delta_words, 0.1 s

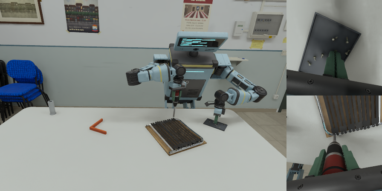R 245 466 1081, -1 100 0, -91 0 -41, 37. L 553 638 1061, 0 100 0, 46 0 89, 2. Base. Camera 654, 1 38 92, 100 -2 0

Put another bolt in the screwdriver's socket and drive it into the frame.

R down 3 tipaway 0 close 10 L down 1 tipaway 0 open 1 B500500500
